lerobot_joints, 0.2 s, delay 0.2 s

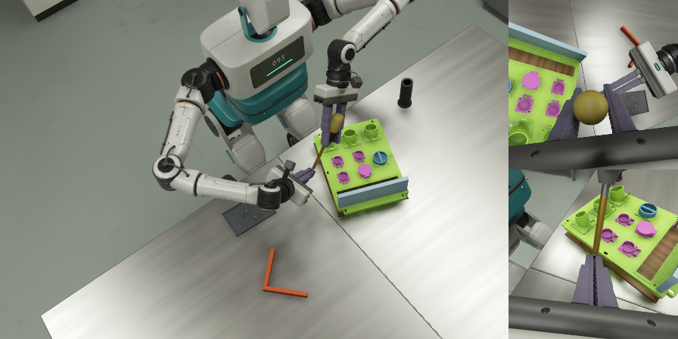R joints 89 52 -89 91 -42 77 -67, 433 -119 105, -28 71 -64, 96 23 -16, 2. L joints 124 30 -98 114 -80 55 -90, 443 -41 222, 37 -49 -79, -8 -87 50, 35. Torso joints 212. Base. Camera 1211 -631 1663, -49 21 -85, 58 80 -14
{"right_j1.pos": 88.7, "right_j2.pos": 52.2, "right_j3.pos": -89.1, "right_j4.pos": 90.6, "right_j5.pos": -42.3, "right_j6.pos": 76.8, "right_j7.pos": -66.9, "right_grip.pos": 1, "left_j1.pos": 123.6, "left_j2.pos": 29.8, "left_j3.pos": -97.5, "left_j4.pos": 113.6, "left_j5.pos": -80.5, "left_j6.pos": 55.2, "left_j7.pos": -90.3, "left_grip.pos": 27, "t1.pos": 212.4, "forward.pos": 0.0, "left.pos": 0.0, "turn_left.pos": 0.0}

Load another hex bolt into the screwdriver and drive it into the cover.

{"right_j1.pos": 88.4, "right_j2.pos": 52.3, "right_j3.pos": -88.6, "right_j4.pos": 90.8, "right_j5.pos": -42.3, "right_j6.pos": 76.6, "right_j7.pos": -66.7, "right_grip.pos": 0, "left_j1.pos": 123.4, "left_j2.pos": 29.9, "left_j3.pos": -97.5, "left_j4.pos": 113.5, "left_j5.pos": -80.3, "left_j6.pos": 55.1, "left_j7.pos": -90.6, "left_grip.pos": 18, "t1.pos": 212.6, "forward.pos": 0.0, "left.pos": 0.1, "turn_left.pos": 0.0}
